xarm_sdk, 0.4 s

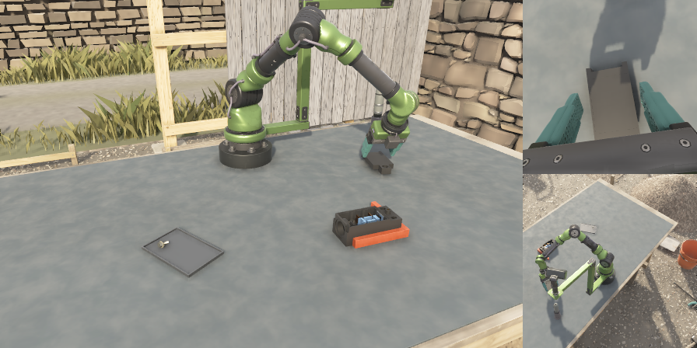R 213 349 48, -55 16 -82, 29 96 0, 76. Camera 1104 -386 493, -84 33 -43, 37 93 -1
arm.set_servo_cartesian([213.4, 349.2, 47.9, -179.8, -34.6, 163.3])
arm.set_gripper_position(684)

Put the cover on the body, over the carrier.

arm.set_servo_cartesian([214.3, 348.7, 31.8, -179.8, -34.6, 163.3])
